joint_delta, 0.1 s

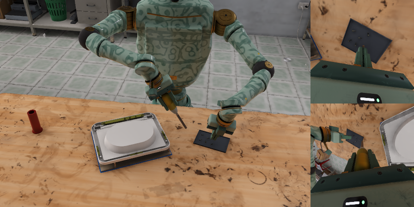R joints 104 23 -99 91 125 -65 66, 513 23 209, 0 50 -86, 26 -84 -49, 33. L joints 69 38 -70 80 117 -107 67, 510 219 48, -20 -19 -96, 5 98 -21, 2. Torso joints 286. Base. Camera 1470 75 937, -79 -10 -60, -12 99 0

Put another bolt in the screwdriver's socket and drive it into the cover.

R500500501498502499499467 L502492498465552520590498 B500500500
